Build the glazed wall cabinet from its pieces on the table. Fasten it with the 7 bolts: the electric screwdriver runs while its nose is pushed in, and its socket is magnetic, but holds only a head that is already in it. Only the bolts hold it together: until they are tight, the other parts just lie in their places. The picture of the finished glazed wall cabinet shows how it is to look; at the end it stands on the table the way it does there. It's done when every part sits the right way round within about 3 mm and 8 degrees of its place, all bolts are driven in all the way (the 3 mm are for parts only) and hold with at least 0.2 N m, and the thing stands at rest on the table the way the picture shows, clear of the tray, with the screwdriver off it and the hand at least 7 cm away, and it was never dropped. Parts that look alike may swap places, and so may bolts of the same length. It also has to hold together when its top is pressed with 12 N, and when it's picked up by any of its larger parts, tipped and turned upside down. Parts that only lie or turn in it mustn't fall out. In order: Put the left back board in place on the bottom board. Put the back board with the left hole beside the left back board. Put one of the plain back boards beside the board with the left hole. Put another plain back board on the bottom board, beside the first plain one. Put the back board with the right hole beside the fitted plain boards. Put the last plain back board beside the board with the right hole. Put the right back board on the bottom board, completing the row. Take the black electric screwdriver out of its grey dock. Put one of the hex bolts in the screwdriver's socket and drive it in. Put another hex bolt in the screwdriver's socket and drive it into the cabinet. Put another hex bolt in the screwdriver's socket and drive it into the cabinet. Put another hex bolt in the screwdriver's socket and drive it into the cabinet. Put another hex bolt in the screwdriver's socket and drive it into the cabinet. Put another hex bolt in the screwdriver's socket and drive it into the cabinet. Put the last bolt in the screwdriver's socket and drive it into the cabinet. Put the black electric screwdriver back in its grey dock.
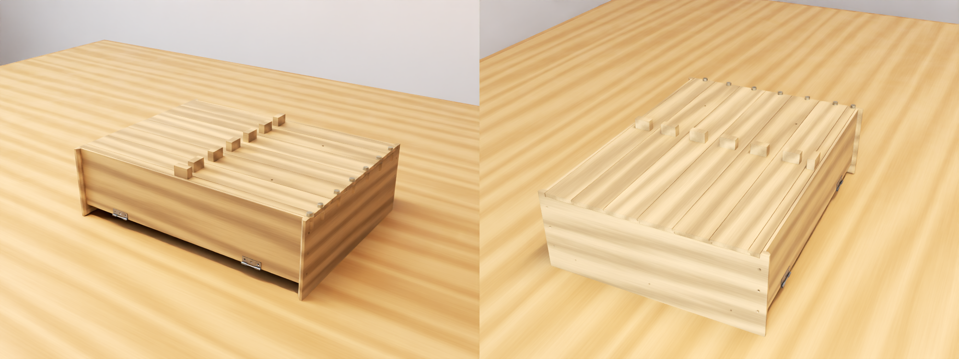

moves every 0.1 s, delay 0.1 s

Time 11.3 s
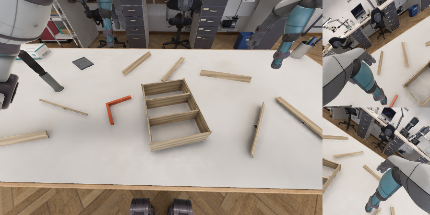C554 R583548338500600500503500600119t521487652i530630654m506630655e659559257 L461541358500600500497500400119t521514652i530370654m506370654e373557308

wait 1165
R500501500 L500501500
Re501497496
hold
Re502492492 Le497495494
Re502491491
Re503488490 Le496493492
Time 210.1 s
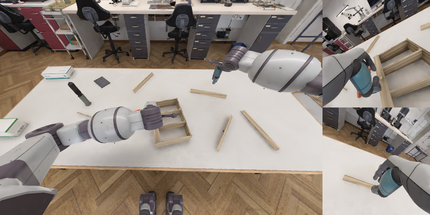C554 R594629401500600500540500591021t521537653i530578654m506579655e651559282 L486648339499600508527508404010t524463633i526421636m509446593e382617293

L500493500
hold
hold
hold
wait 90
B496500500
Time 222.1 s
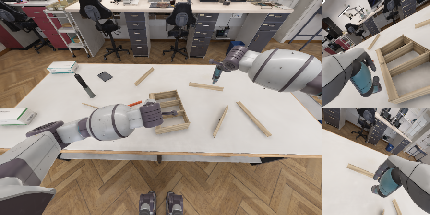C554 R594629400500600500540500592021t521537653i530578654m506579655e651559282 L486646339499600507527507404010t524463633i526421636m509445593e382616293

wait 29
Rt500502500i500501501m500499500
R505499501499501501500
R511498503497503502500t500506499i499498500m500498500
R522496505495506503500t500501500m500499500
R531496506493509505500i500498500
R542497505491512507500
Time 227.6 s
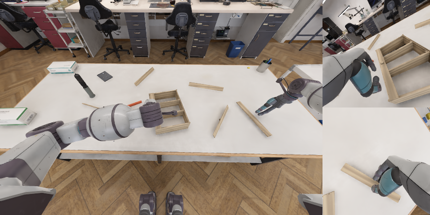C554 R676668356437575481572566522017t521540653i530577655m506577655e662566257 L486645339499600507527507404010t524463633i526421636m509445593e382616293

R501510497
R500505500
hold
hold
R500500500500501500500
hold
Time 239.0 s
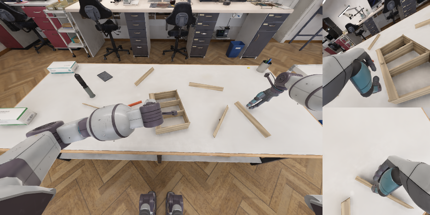C554 R667669375437575480572566522017t521540653i530577655m506577655e653571275 L486646339499600507527507404010t524463633i526421636m509445593e382616293

R489513501
R491512498
R493509498
R496505499
hold
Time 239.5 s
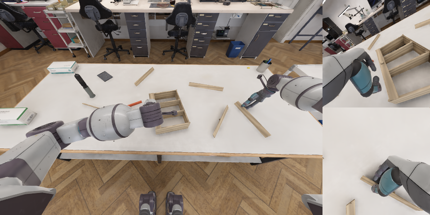C554 R663675376438576480572565522017t521540653i530577655m506577655e652574275 L486646339499600507527507404010t524463633i526421636m509445593e382616293

hold
hold
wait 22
Rt500503500i500496500m500497500
Rt500505500i500494500m500495500
Rt500505500i500494500m500495500
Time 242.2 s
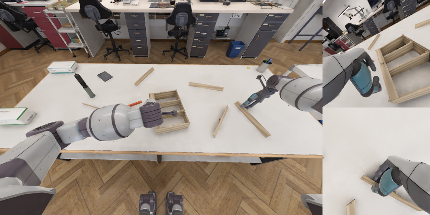C554 R663675376438576480572565522012t521542653i530574655m506574655e652574275 L486646339499600507527507404010t524463633i526421636m509445593e382616293

Rt500505500i500493500m500495500
Rt500505500i500493500m500495500
Rt500505500m500495500
Rt500501500i500497499m500497500
Rt501507497i499494497m500498498
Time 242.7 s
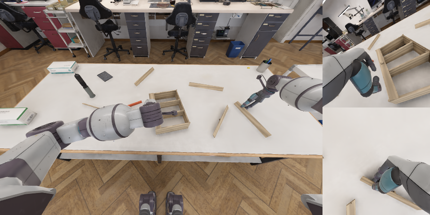C554 R663675376438576480572565522002t521546654i530567656m506568655e652574275 L486646339499600507527507404010t524463633i526421636m509445593e382616293

Rt501514495i499490496m500497498
Rt502520493i499488495m500496497
Rt502518493
Ri500487495m501495497
hold
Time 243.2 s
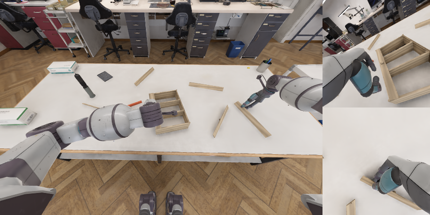C554 R663675376438576480572565522000t521548653i530567655m506568654e652574275 L486646339499600507527507404010t524463633i526421636m509445593e382616293

Rt502517494
Rm500495498
hold
hold
hold
hold
hold
hold
hold
hold
hold
hold
hold
Rt502518494
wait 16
R500497500
R500494500
R500487500
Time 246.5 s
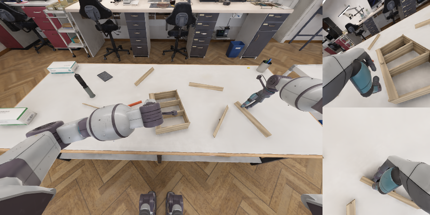C554 R663674376438576480572565522000t521547653i531566655m506568654e652573275 L486646339499600507527507404010t524463633i526421636m509445593e382616293

R499481500
R497474501501499501500
R494471503501497501500t503518494e507485495
R487468507502495502500
R478466513504492503500
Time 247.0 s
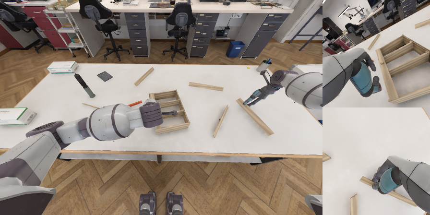C554 R661663376438576480571565525000t521547653i531566655m506569654e655567272 L486645339499600507527507404010t524463633i526421636m509445593e382616293

R470465517506489504500
R464466521507487504500
R459466523508486505500
R457466523509486505500e497493507
R457466521509485505500
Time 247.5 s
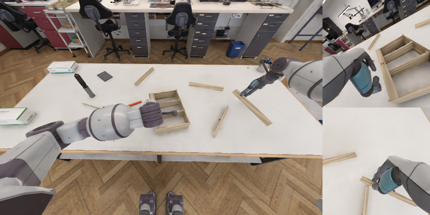C554 R644646386437574476560565546000t521547653i531566655m506569654e655563273 L486645339499600507527507404010t524463633i526421636m509445593e382616293

R455465520509485506500m501494497
R454469518509485506500
R454470516510484506500
R455471515510484506500m500494497e496497509
R453472513510484506500
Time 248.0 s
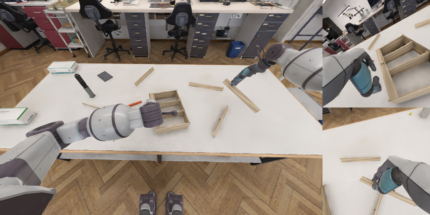C554 R622630395438573472538560571000t522547653i531566655m506569654e653562278 L486646339499600507527507404010t524463633i526421636m509445593e382616293

R452472512510484506500
R450471510510483506500
R451473508510483506500e492500512
R451475506510483506500
R451477504510483507500
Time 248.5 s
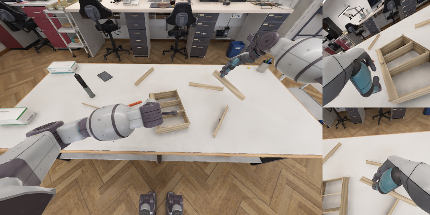C554 R598616401441573467510548587000t522547653i531566655m506569654e650562283 L486646339499600507527507404010t524463633i526421636m509445593e382616293

R450481501510483507500
R449482499511484507500e493505509
R448482496512484506500
R448484493513486506500 L499498502499501499500
R446485491514488507500 L497496506498501497500
